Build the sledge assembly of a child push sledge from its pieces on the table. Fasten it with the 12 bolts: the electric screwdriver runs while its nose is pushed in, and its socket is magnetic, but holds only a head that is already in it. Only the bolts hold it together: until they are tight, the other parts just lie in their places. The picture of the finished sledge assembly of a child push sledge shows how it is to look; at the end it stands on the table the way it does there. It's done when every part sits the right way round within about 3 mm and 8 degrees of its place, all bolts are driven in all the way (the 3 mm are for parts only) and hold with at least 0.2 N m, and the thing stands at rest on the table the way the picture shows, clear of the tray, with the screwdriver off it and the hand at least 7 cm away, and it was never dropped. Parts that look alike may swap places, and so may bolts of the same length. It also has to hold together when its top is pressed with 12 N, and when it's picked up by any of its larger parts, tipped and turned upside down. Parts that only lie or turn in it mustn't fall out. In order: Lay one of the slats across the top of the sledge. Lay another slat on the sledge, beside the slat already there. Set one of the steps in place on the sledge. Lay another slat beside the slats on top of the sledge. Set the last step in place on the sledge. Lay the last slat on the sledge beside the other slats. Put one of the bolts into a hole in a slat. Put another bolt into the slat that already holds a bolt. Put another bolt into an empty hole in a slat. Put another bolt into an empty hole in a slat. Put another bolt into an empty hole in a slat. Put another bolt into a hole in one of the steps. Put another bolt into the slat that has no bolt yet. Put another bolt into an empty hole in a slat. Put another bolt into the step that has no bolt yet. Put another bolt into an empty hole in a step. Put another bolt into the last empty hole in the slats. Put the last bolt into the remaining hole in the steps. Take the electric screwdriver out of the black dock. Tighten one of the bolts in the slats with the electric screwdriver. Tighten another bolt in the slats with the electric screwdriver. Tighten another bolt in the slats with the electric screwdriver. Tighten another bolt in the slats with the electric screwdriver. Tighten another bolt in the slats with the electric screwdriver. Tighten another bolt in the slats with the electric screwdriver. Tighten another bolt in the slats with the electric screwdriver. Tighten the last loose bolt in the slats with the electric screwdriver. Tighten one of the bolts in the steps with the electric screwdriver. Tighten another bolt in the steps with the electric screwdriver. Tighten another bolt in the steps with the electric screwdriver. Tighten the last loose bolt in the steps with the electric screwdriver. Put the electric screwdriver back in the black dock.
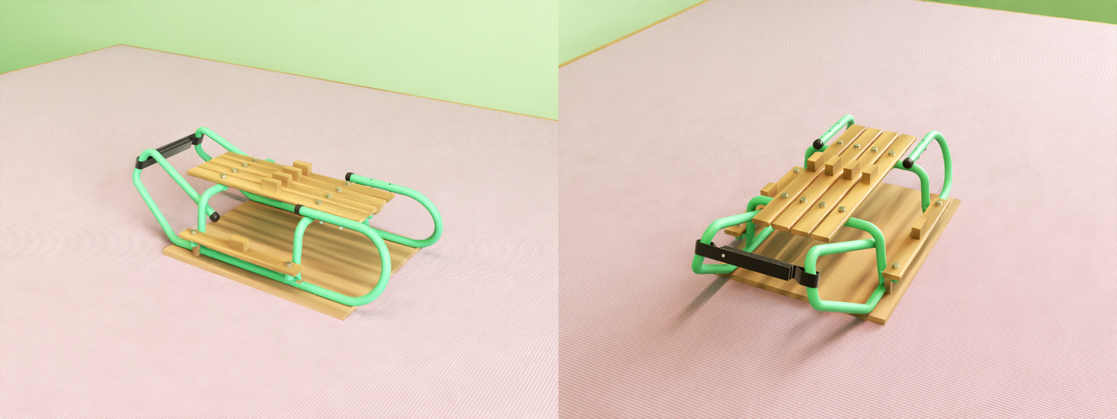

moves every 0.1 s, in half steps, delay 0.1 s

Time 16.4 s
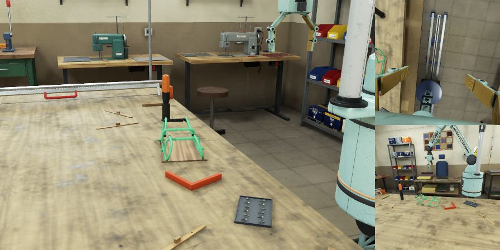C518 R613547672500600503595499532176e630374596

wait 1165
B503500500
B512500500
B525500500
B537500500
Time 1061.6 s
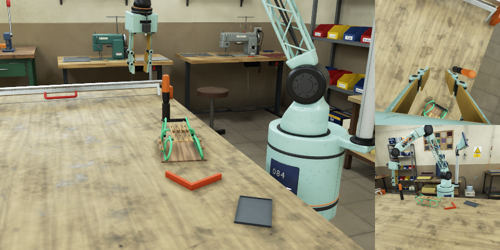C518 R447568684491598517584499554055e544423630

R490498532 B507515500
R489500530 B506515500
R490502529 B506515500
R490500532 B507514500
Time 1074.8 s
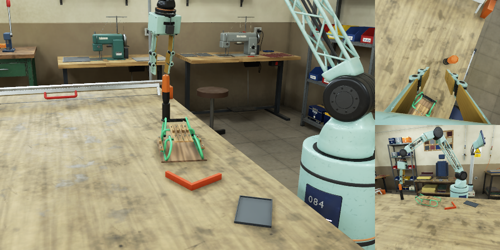C518 R475568687489598518584500554055e562433606

R503504583
R494508570
R496512550
R496514529
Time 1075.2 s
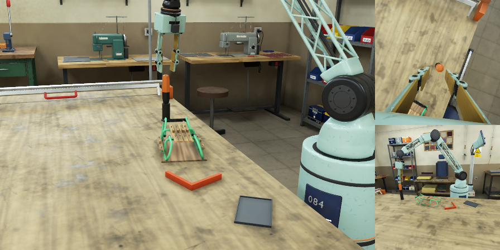C518 R477569703490598516585500553055e559439616

R498512514
R499506504
hold
hold
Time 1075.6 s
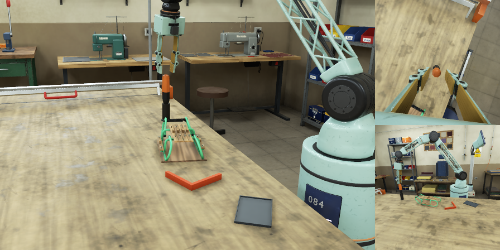C518 R476572706491598517585499553055e558441618

hold
hold
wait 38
R500502500
R499512501
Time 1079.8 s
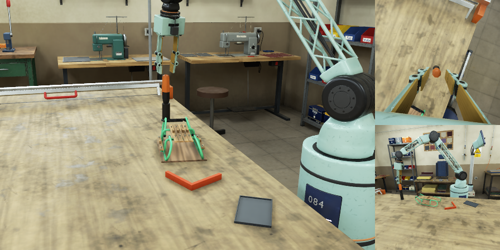C518 R476572706491598518585499553055e558440617

R497526500500496500503
R497544500500494500503
R497554500500494500493
R497552500
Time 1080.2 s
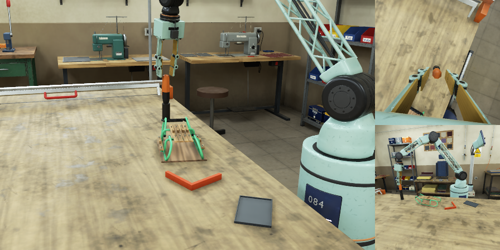C518 R476579706490598517583499555059e556443620

R500546500500498500486
R501542499
R500542500
R500528500
